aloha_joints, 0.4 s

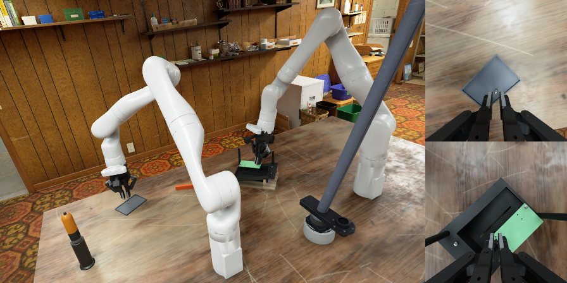R joints 18 32 -21 113 -1 27 55, 394 -35 95, 1 25 -97, 100 -3 0, 6. L joints -1 50 41 89 -38 56 70, 539 550 63, 0 0 -100, 26 96 0, 12. Camera -446 567 708, 82 -37 -44, -45 -89 -9
[-0.023, 0.874, 0.720, 1.554, -0.659, 0.970, 1.215, 0.14, 0.313, 0.565, -0.367, 1.980, -0.024, 0.469, 0.955, 0.07]

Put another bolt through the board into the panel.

[-0.023, 0.874, 0.720, 1.554, -0.659, 0.970, 1.215, 0.14, 0.321, 0.579, -0.362, 1.983, -0.020, 0.451, 0.951, 0.00]
